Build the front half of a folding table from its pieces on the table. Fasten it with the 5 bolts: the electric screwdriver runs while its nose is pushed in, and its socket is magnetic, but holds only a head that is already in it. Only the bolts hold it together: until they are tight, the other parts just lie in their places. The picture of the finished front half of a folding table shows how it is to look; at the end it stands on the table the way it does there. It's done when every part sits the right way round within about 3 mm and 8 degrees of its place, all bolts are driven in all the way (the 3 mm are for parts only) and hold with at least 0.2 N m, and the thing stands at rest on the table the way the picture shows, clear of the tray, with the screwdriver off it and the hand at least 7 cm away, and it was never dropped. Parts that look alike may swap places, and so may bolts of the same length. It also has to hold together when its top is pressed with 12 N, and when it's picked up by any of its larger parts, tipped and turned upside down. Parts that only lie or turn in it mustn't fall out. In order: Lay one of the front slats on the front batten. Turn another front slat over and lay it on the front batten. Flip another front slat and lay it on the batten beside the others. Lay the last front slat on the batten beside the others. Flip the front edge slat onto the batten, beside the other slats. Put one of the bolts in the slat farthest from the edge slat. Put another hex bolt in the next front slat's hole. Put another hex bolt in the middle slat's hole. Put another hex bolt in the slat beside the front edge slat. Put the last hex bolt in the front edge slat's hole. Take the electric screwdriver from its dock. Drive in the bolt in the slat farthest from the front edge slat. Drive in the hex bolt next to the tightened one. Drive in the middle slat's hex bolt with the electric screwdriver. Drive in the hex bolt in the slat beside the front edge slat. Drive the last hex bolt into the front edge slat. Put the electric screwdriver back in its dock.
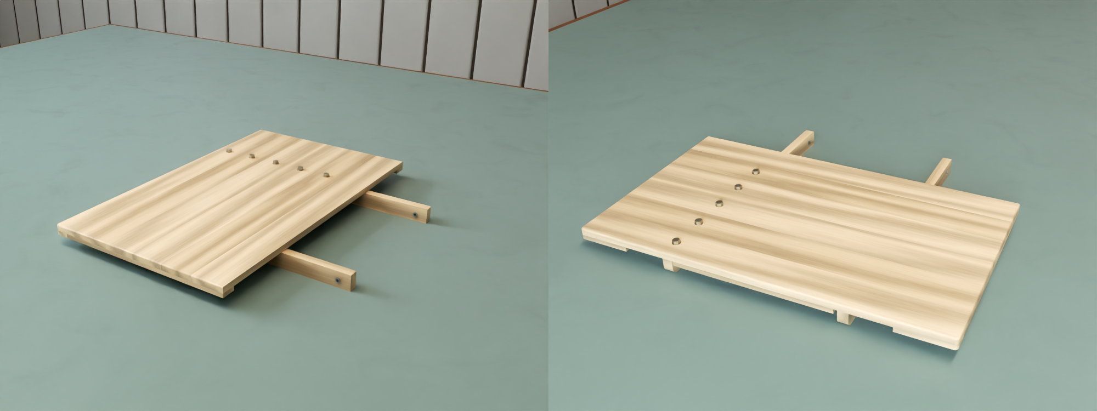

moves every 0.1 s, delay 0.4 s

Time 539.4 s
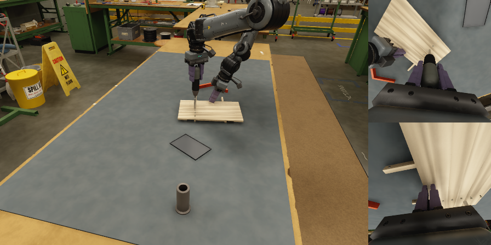C532 R536649538462592499496497400008e597527571 L513608512501600500416501446034e561527439

L499504500
hold
hold
hold
hold
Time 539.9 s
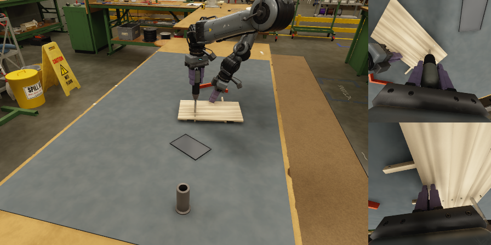C532 R536649538462592499496497400008e597527571 L513610508501600500416501447034e561527438

hold
hold
L500503500
hold
L500503499
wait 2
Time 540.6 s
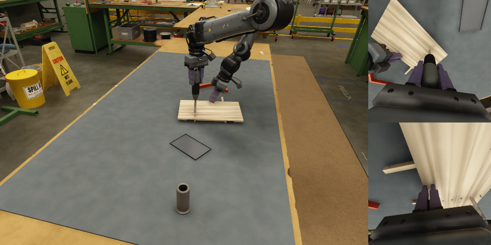C532 R536649538462592499496497400008e597527571 L513611508502600500416501447034e561527438

hold
L500503499
hold
L500503499
hold
